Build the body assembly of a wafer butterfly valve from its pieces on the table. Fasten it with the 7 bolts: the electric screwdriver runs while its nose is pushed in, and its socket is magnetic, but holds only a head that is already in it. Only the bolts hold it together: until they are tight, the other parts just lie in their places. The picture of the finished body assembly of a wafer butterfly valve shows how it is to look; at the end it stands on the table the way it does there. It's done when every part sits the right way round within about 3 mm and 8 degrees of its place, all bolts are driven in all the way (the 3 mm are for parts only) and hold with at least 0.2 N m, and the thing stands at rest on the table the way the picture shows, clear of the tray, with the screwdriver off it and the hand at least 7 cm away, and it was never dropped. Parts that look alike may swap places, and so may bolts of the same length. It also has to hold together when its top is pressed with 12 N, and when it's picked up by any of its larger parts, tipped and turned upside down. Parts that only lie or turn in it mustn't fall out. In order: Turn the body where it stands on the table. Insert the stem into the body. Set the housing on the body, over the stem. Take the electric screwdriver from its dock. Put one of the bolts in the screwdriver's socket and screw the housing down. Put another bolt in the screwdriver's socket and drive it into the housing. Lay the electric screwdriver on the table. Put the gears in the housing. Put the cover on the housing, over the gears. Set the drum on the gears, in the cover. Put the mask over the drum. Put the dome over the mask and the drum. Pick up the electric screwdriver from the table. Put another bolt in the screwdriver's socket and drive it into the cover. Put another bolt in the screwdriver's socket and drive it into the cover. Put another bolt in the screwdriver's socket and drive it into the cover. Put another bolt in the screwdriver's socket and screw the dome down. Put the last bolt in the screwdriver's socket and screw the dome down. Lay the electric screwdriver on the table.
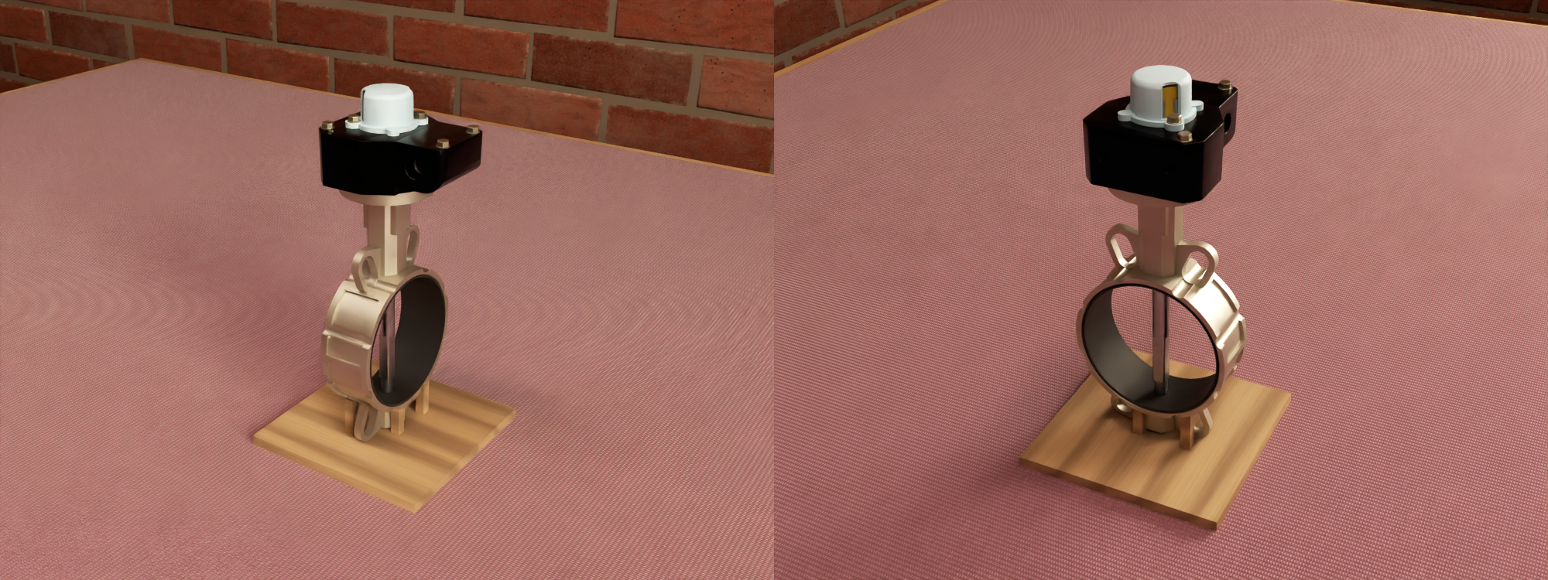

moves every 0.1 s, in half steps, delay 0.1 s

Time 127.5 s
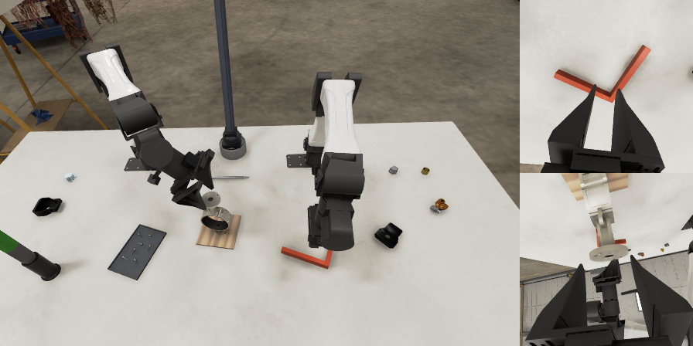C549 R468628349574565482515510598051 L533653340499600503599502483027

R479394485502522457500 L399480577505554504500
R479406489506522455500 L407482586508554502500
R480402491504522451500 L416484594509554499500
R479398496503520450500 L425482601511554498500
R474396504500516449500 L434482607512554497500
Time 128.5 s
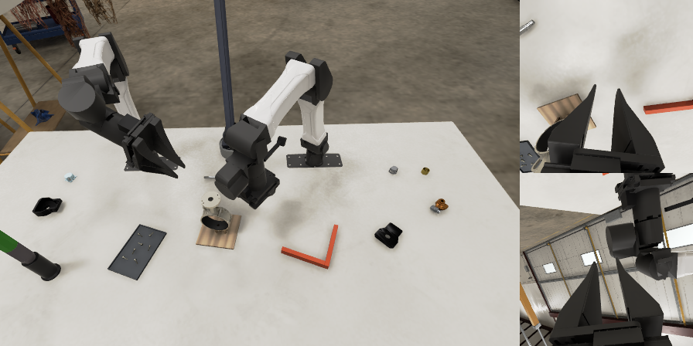C549 R457598346588530463539501592026 L504650368506599510571503430027

R490462518495500484500 L467486592505556492500
R492474514497500488500 L460494585502554496500
R494484510 L447510571501554497500
L440524564498554501500
R499492503498500497500 L437530559498554504500
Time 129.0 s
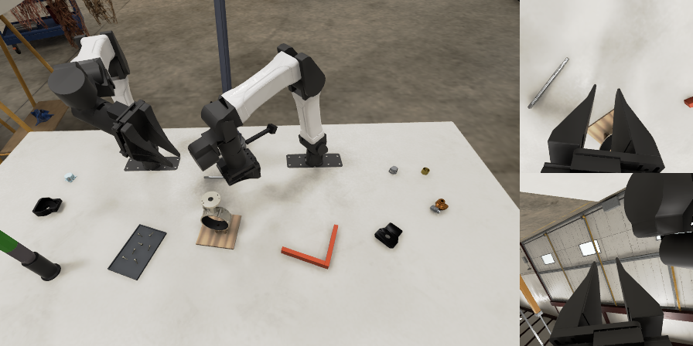C549 R455591348590521461540500592026 L494649385513599510542504409027

L432536554495554508500
L429542552494554510500
L423548555497552514500
L418552561500550519500
L418558561502546520500
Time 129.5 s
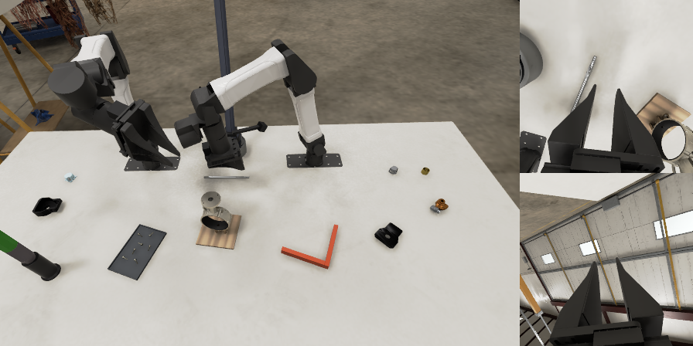C549 R456590349590521461539500592026 L481653396508600504512503401027

L422564553502540520500
L437566542502532515500
L455568527
L474562515
L486554508
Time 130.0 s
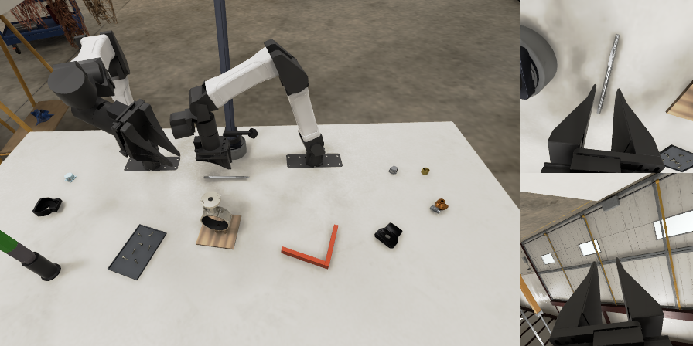C549 R456590349590521461539500592026 L470661404499600503492503400027

L494544506
L499534505
L498522504
L497508499500502500500
L498500497498500501500
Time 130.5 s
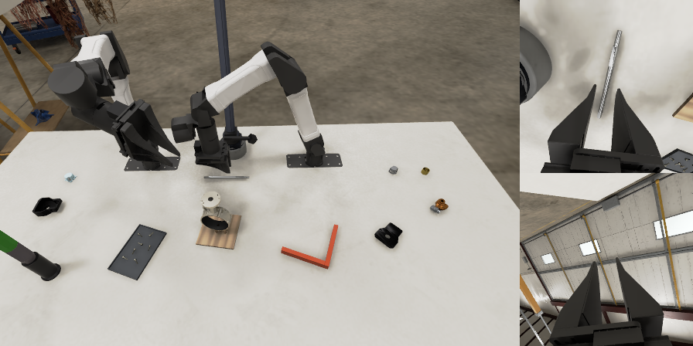C549 R456590349590521461539500592026 L469665404498600503491502400027

L498498497
hold
L499498498498500501500
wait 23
L498510497497500499500
L500526493496500498500
L501536490495500496500
L501544486497498495500
L502550487
L500552488
L501550490
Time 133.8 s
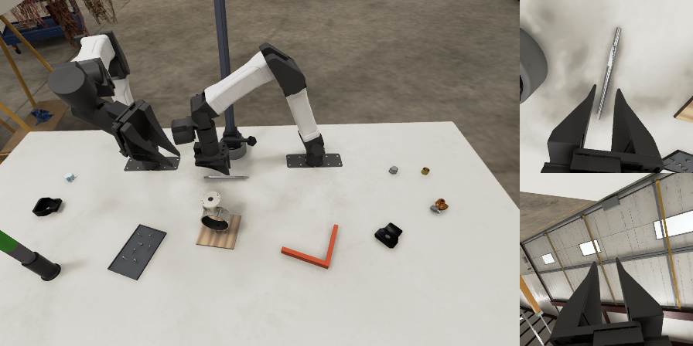C549 R455591349590521461540500592026 L469667403497600502492501400027

L502548492
L504546491496498498500
L505546492498496497500
L508544493498494497500
L508542493
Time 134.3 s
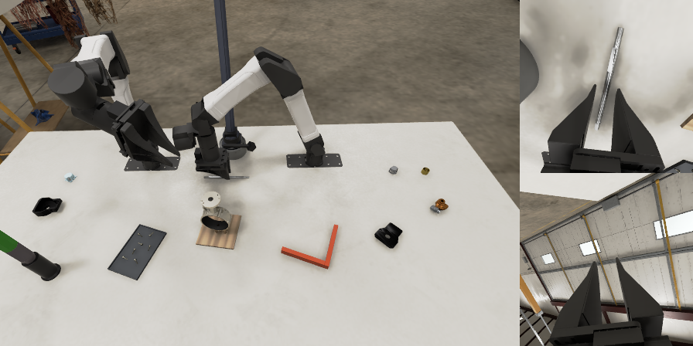C549 R455591349590521461540500592026 L468673403498600501492501400027

L508536493
L508530493497496495500
L504522495498498497500
L499512498500500500500
L497508499
L497508499499500503500
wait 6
L496508498498500501493
hold
L497508499500500500493
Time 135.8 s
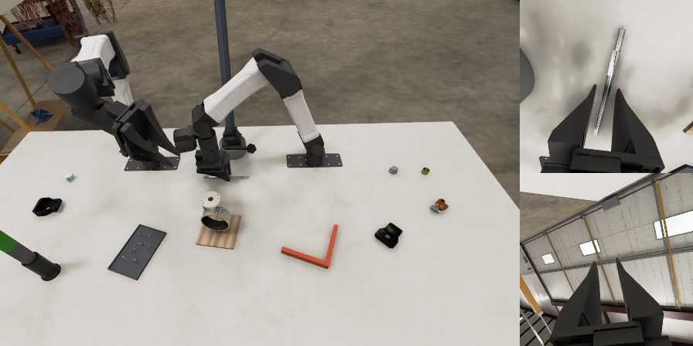C549 R455591349590521461540500592026 L468675403498600501492501400023

hold
L499508498500500500494
hold
L499508498500500500497
hold
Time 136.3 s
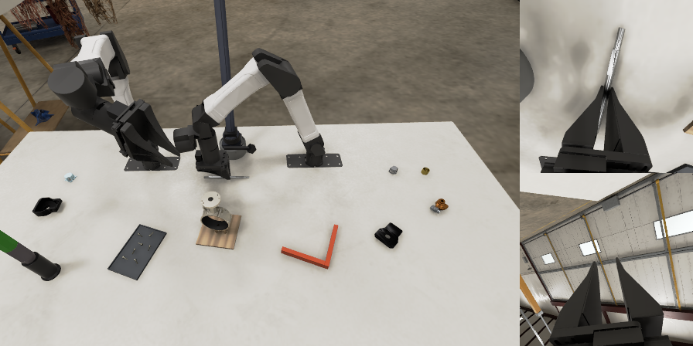C549 R455591349590521461540500592026 L468675403497600501492501400010

hold
hold
L499508498500500500497
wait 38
R500494500 L499492498499500503500
R500494500497500499500 L497462499
L497434499501498506500
L496414498504492507500
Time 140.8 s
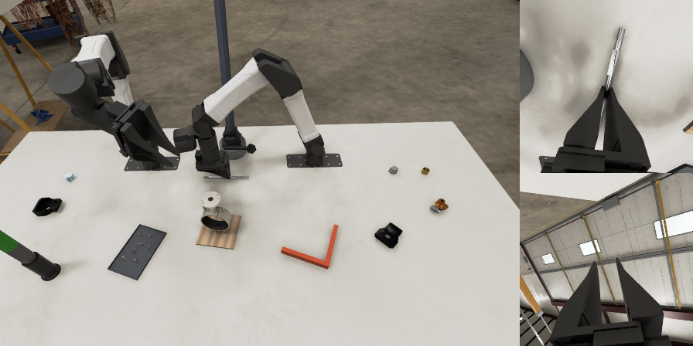C549 R455591349590521461540500592026 L468675403497600501492501400008

L489394490506488515500
L483382480508482525500
L482386466510478532500
L482400462510482536500
L476416461508486537500
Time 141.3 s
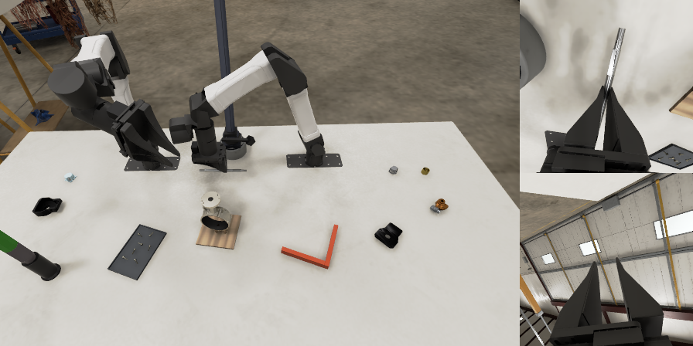C549 R456591349590521461539500592026 L466662401491600503497503400008

L471428464506492538500
L471436464506494538500
L478440459508492542500
L480436451507488547500
L480428442507484554500
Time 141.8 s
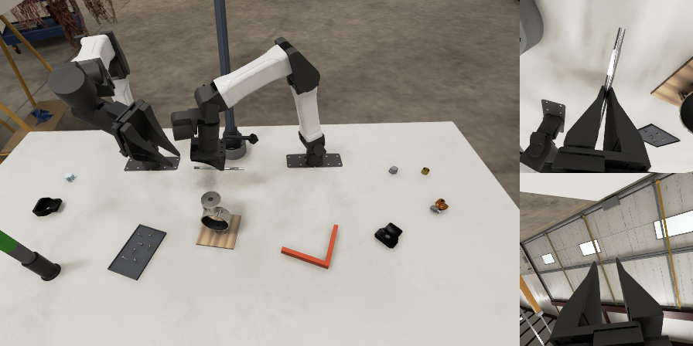C549 R456591349590521461539500592026 L465654394476597506505508400008

L479424438506482557500
L480426440506480557500
L481428437506480557500
L484430435503482559500
L490430429500482558500
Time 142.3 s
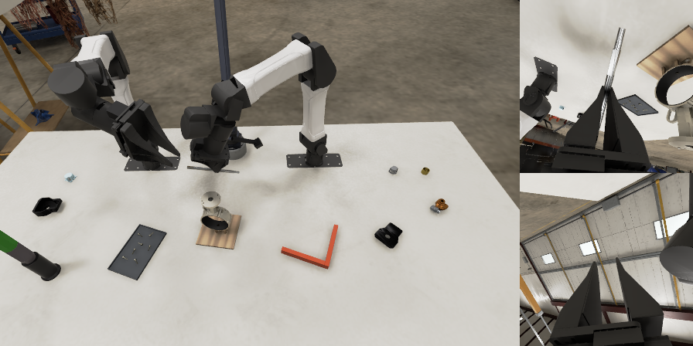C549 R456591349590521461539500592026 L464643382450587504516513402008

L495428426495482559500
L501424423491484559500
L506422417486484559500
L515420412479486559500
L522418408471490557500
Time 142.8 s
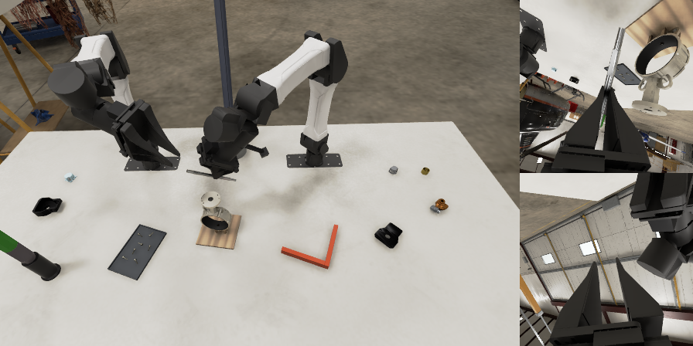C549 R456591349590521461539500592026 L466634368429570494525517405008

L524420407462494553500
L523420409455498550500
L520424416451502546500
L518428424446506542500
R508500498499500498500 L512434435445508537500
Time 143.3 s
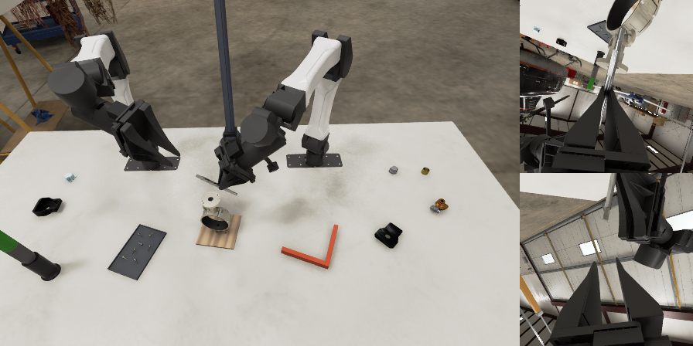C549 R456591349590521461539500592026 L473626351416549477531509405008

R526510489501502497500 L508440447448510531500
R541518483 L504444460453510526500
R548522478503502498500 L503450470458510520500
R548528476 L502456480465508516500
R536530474 L503462486472508512500
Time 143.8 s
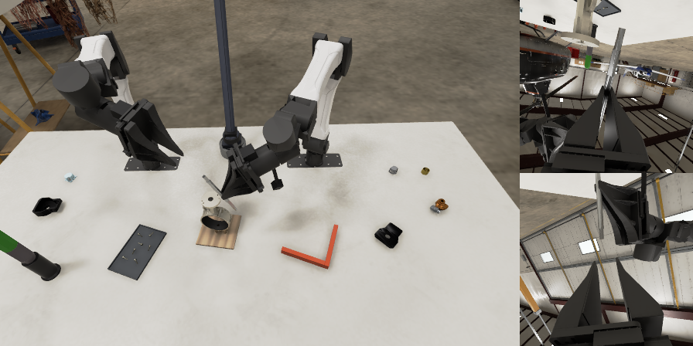C549 R459590349590520462539501592026 L475621342410531470530494405008

R525524476
R518516483 L502472496482506509500
R512508488 L502478499487504505500
R505500497499500498500 L499484498491502505500
R503494501 L499486498495500503500
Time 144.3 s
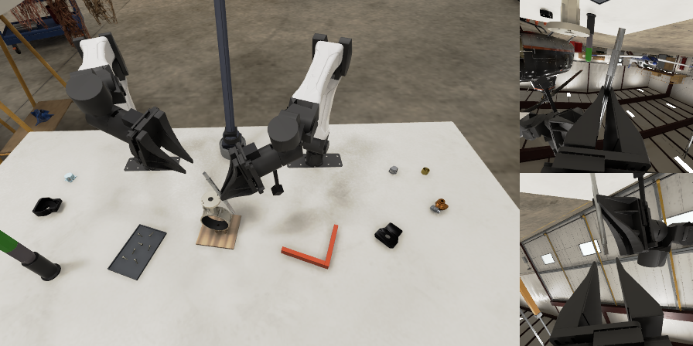C549 R463593346590520462539500592026 L475619340408526470528487405008

hold
hold
hold
hold
hold
hold
hold
hold
hold
hold
hold
hold
hold
hold
hold
hold
hold
hold
L499486498
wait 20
R507490496495496499500
R517480490488490496500
R529478485485484495500
R542482484485480495500
R549486480488482496500
R548490478492492495500
R546490480495496496500
